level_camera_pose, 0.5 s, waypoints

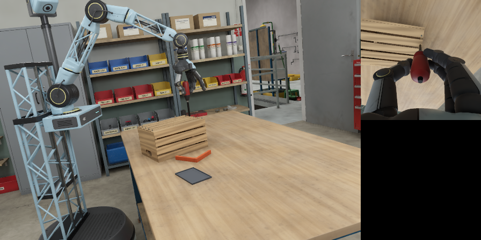R 18 176 1644, 1 100 2, 81 -2 58, 26, tips 0 -27 175, 30 14 177, 0 22 177, -30 95 176. Base. Camera 1250, -3 20 98, 99 13 0
R504544661501600502581498558026t500500500i500500500m500500500r500500500 B500500500

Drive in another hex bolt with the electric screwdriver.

R504545661501600502581498558012t500522492i500482492m500482493r500501500
